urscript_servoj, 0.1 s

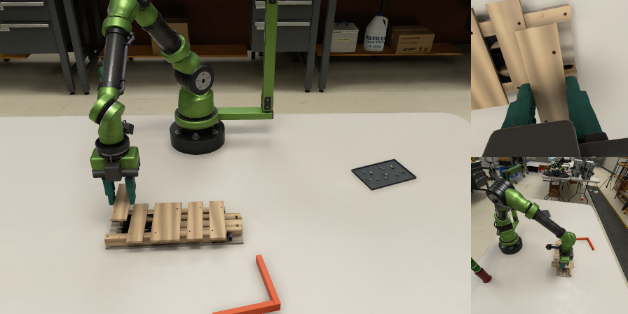R joints 52 31 39 104 -41 63 -21, 390 -151 90, 0 0 -100, 4 -100 0, 35. Camera 1177 86 723, -83 2 -56, 3 100 0
servoj([0.9023, 0.5451, 0.6841, 1.8064, -0.7168, 1.0986, -0.3702])
rq_move(161)

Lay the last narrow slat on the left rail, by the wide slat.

servoj([0.9005, 0.5501, 0.6818, 1.8020, -0.7191, 1.0986, -0.3708])
rq_move(177)
